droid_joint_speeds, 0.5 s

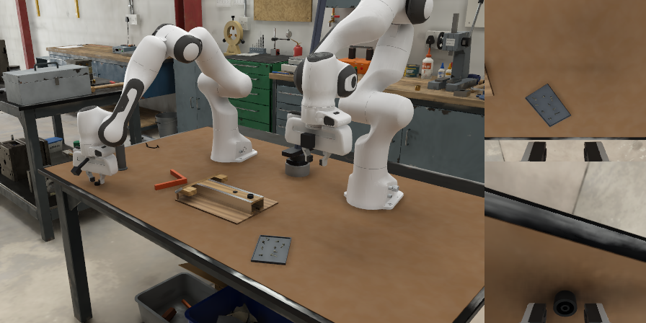R joints 12 40 -24 116 31 31 -51, 631 -490 23, 0 0 -100, 29 -96 0, 34. L joints 1 -26 -8 156 -4 50 -3, 430 399 259, 0 0 -100, 0 100 0, 34. Camera 1456 1135 686, -67 -67 -33, -70 71 -1

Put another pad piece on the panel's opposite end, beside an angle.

[-0.01, 0.02, 0.01, -0.01, 0.01, -0.01, -0.01, 0.57, 0.00, 0.00, 0.00, 0.00, 0.00, 0.00, 0.00, 0.58]
